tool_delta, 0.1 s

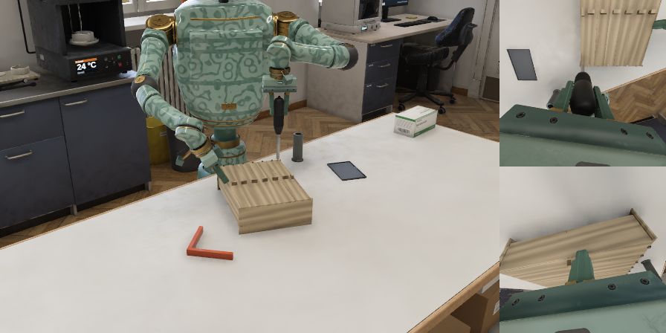R -84 734 1532, 49 86 13, -26 1 97, 0. L 97 564 1707, 0 100 0, -100 0 -4, 35. Base. Camera 834, 0 41 91, 100 0 0

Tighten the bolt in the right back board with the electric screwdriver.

R501501504500500500501 L501500499500500500465
